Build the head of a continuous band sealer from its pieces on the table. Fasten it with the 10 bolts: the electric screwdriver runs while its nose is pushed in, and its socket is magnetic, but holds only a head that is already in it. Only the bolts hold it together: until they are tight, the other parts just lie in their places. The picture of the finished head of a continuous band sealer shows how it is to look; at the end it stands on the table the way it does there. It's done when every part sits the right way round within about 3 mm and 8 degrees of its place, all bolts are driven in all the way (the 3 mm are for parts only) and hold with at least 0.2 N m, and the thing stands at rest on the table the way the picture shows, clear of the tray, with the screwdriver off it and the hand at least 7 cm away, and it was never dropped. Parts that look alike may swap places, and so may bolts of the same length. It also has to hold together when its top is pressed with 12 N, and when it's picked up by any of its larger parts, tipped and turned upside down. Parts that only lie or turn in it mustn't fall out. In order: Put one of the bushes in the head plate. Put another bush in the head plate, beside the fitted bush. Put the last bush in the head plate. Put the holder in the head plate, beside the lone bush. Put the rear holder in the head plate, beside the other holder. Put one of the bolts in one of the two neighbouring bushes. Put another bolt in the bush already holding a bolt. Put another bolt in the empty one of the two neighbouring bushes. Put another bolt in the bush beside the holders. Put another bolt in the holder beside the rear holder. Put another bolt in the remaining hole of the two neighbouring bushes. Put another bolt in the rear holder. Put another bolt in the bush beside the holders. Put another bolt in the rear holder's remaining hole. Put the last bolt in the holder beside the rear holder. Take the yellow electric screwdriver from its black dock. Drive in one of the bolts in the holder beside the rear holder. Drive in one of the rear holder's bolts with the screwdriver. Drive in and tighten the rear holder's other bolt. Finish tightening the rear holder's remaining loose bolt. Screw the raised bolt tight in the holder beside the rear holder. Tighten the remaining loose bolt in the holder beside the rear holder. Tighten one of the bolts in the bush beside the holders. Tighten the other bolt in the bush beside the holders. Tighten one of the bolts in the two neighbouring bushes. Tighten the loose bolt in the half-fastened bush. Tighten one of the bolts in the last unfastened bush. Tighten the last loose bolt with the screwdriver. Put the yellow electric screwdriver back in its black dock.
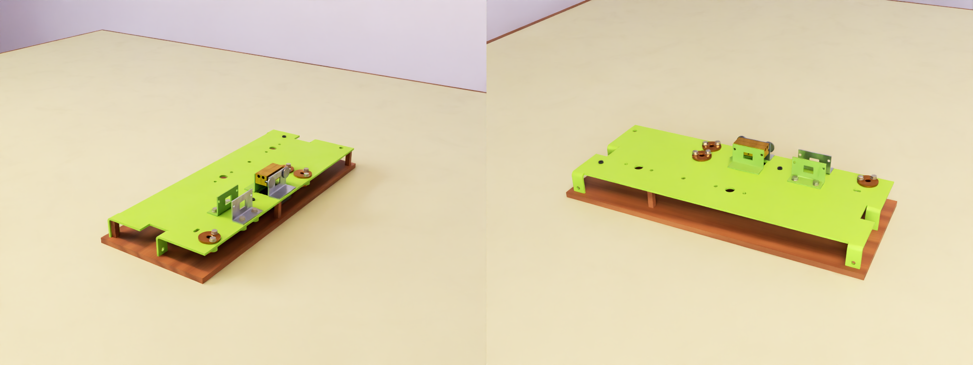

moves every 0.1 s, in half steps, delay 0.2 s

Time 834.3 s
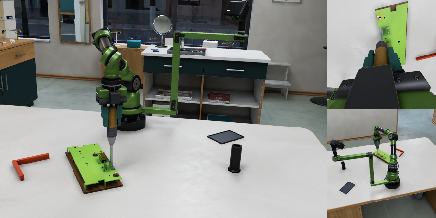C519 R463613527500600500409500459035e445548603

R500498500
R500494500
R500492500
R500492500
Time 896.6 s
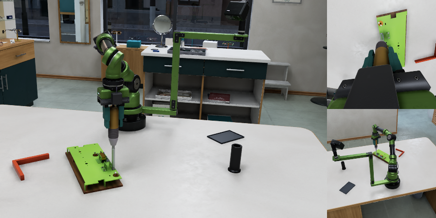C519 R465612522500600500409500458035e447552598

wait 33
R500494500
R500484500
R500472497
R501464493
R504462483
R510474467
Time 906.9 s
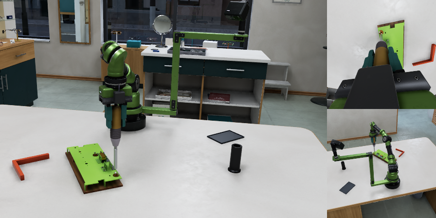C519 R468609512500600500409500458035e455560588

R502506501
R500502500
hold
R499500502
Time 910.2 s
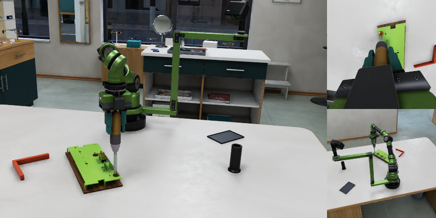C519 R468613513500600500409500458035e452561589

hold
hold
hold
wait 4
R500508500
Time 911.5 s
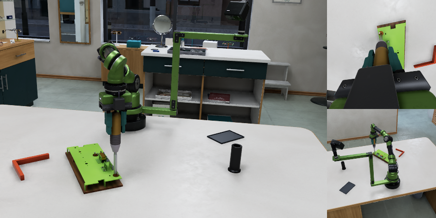C519 R468613513500600500409500458035e452561589

hold
hold
hold
R500508500
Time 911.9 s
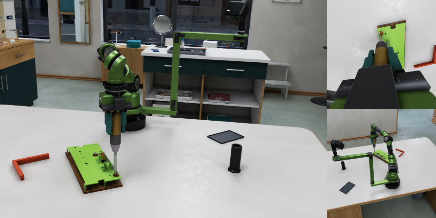C519 R468613513500600500409500458035e452561589

hold
hold
R500508500
R500510500
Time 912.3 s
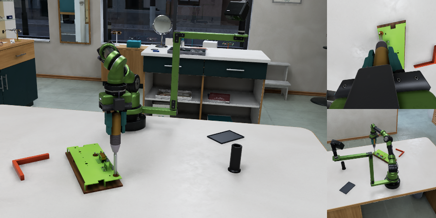C519 R468614513500600500409500458035e452561589

hold
hold
hold
hold
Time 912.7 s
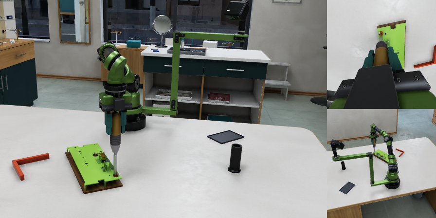C519 R467614513500600500409500458035e452561589

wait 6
R500502500
R502494501
R502490501
R502486501
hold
R500492500
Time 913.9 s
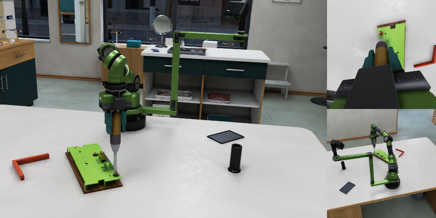C519 R468613513500600500409500458035e452561589

hold
hold
hold
hold
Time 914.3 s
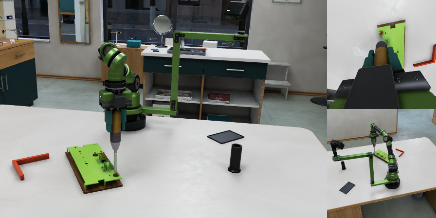C519 R468611513500600500409500458035e453560589

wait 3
R500492500
R500482500
R501470498
R505460494
R512464489
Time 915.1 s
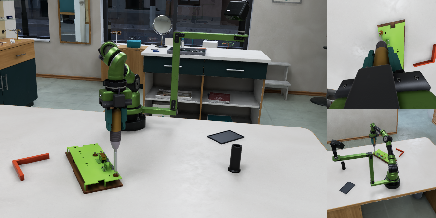C519 R468611513500600500409500458035e454560589

R516478485
R513490488
R507496495
hold
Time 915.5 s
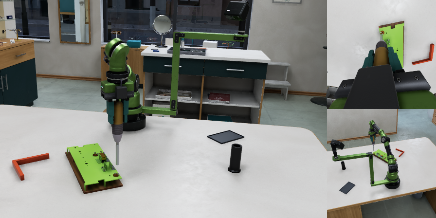C519 R470603511500600500409500458035e460564586

hold
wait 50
R497506503
R496512505
R497518503
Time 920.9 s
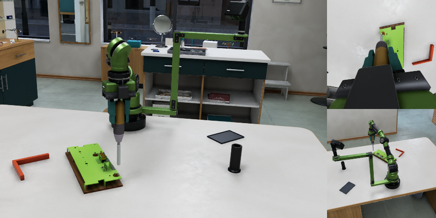C519 R471603510500600500409500458035e461565585

R500522503
R499524502
R500522500
R500516500
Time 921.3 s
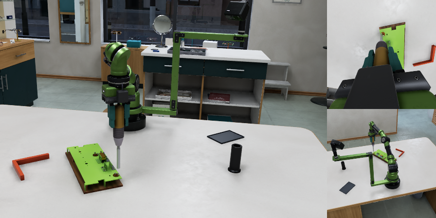C519 R470607511500600500409500458035e458563586

R500508500
R500504500
hold
R500502500
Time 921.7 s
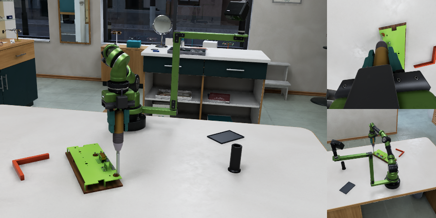C519 R470611510500600500409500458035e456563587

hold
R502506501
R502512501
R500510500
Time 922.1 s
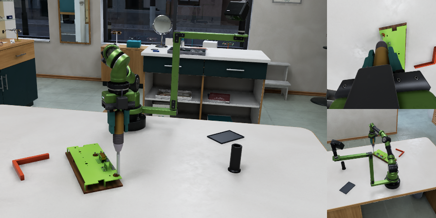C519 R470612510500600500409500458035e456563587

hold
R500508500
hold
R500508500
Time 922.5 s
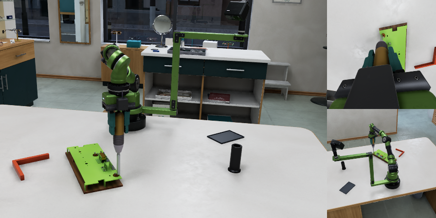C519 R470613511500600500409500458035e456563587

hold
hold
hold
hold
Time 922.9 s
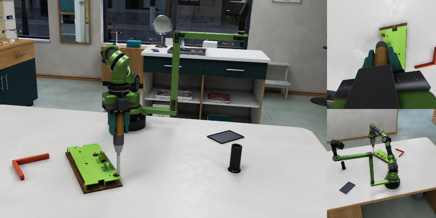C519 R470613511500600500409500458035e456563587

hold
hold
hold
hold
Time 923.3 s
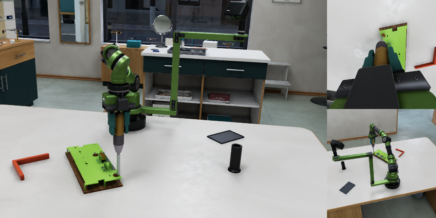C519 R470613511500600500409500458035e456563587

hold
hold
hold
R500508500
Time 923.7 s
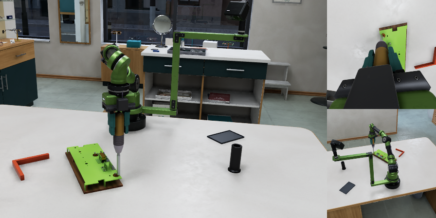C519 R470613511500600500409500458035e456563587

hold
R500508500
hold
hold
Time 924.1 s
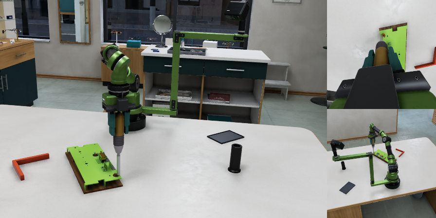C519 R470613511500600500409500458035e456563587

R500508500
hold
hold
R500508500
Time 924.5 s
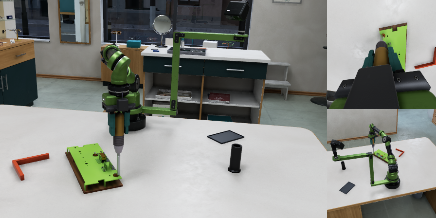C519 R470613511500600500409500458035e456563587

hold
hold
R500508500
hold
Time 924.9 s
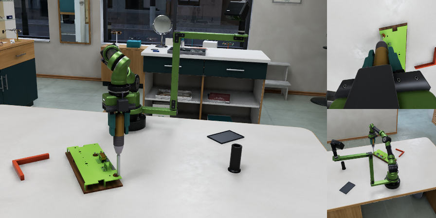C519 R470614511500600500409500458035e456563587

R500508500
hold
R500508500
hold
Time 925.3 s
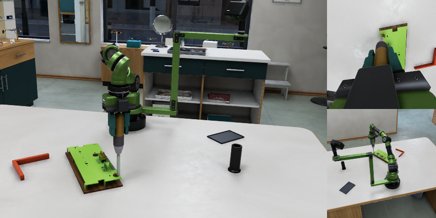C519 R470614511500600500409500458035e456563587

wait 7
R500504500
R499498502
R499492502
R500488500
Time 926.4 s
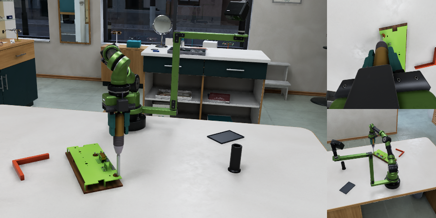C519 R470613511500600500409500458035e456563587

R500486500
hold
hold
hold
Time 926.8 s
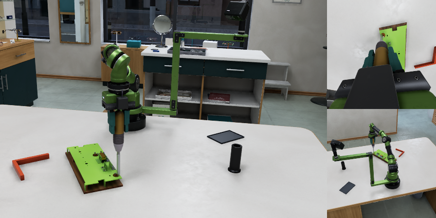C519 R470612511500600500409500458035e456563587

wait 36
R500492500
R500482500
R497472503
R495462509
R486462519
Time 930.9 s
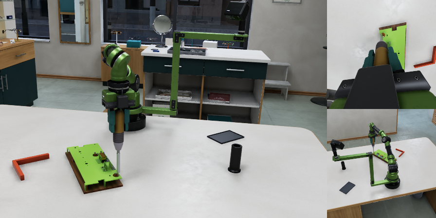C519 R470611511500600500409500458035e457563587

R476474537
R466490552e446448554
R463496561
R462498562
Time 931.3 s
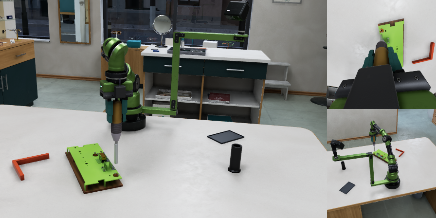C519 R467604515500600500409500458035e455557591

R462498562
R461498561
R461498561
R461496561
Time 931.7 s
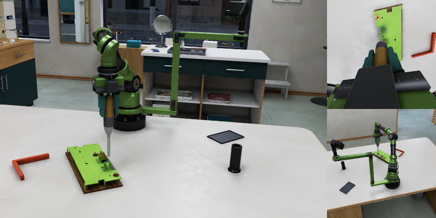C519 R459603528500600499409500458035e445546605

R461496561
R466496555
R475498542e497484540
R483498525
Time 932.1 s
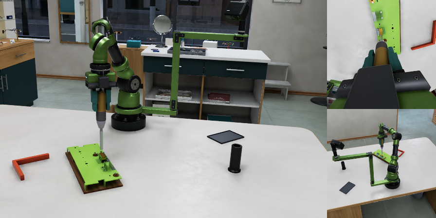C519 R451603541500600499409500458035e442539619

R492498512
hold
R500498500
hold
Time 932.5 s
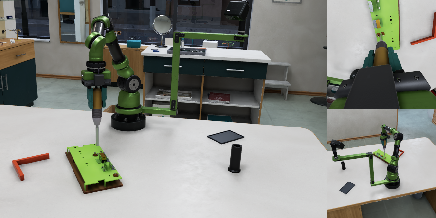C519 R447603548500600500409500458035e442536625

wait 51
R500502503
R500510506
R502516504
R502522501
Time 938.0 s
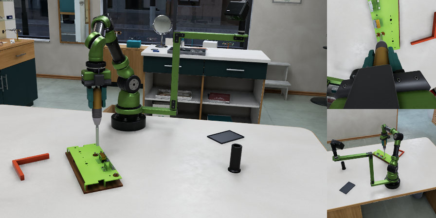C519 R447604548500600500409500458035e442536625

R502524501
R502524501
R500518500
R500510500
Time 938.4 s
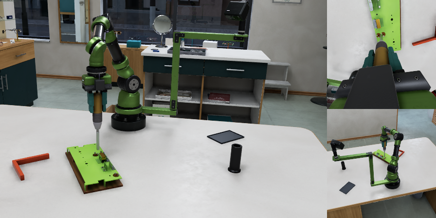C519 R447608548500600500409500458035e441536625

R500504500
R500502500
hold
R497502500
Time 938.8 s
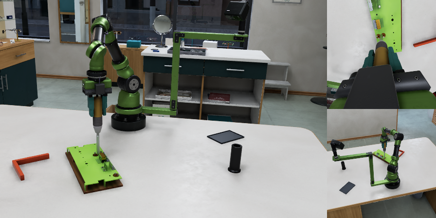C519 R447611548500600500409500458035e441537624

R497506500
R497512500
R498514499
hold
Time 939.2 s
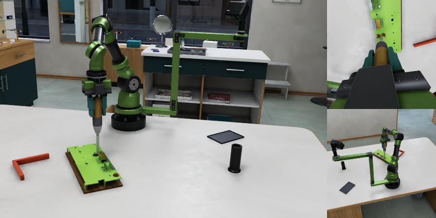C519 R447612548500600500409500458035e441537624

R499510502
hold
R505510504
hold
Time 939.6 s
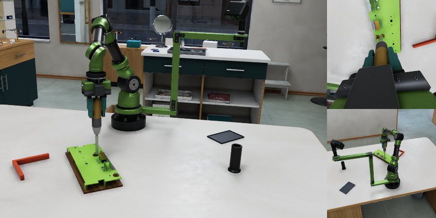C519 R446613548499600499409499459035e441537624

hold
hold
hold
hold
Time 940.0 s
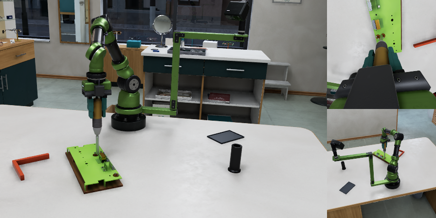C519 R447613548500600500409500458034e440537624

hold
hold
hold
R500506500
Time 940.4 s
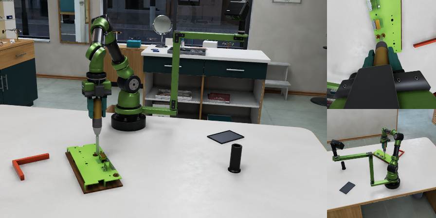C519 R447613548500600500409500458034e440537624

hold
hold
hold
hold
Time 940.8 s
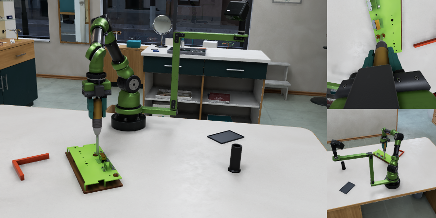C519 R447613548500600500409500458034e440537624

R500508500
hold
hold
hold
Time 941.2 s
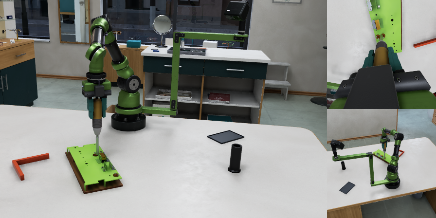C519 R447613548500600500409500458034e440537624

hold
hold
R500508500
hold
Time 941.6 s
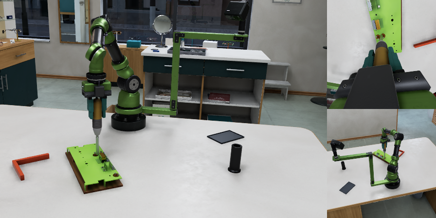C519 R447614548500600500409500458034e440537623

hold
hold
hold
hold
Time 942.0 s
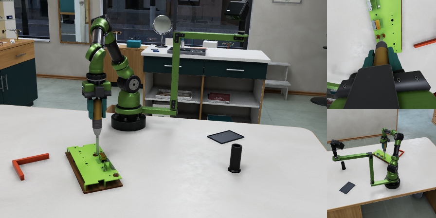C519 R447614548500600500409500458034e440537623

R500508500
hold
hold
hold
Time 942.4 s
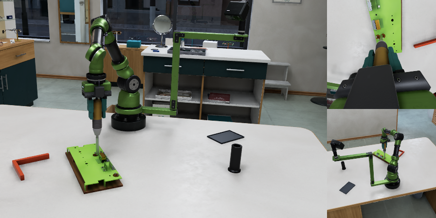C519 R447614548500600500409500458034e440537623

hold
R499508502
hold
hold
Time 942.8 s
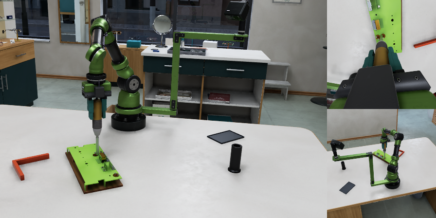C519 R447614548500600500409500458034e440538623

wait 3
R502504501
R502498501
R502492501
R500488500
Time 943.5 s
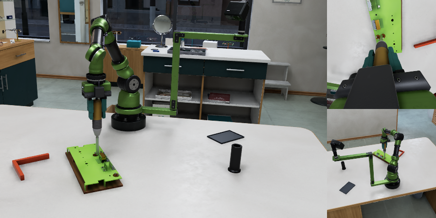C519 R446614548500600500409500458034e440537624

R500486500
R500486500
hold
hold
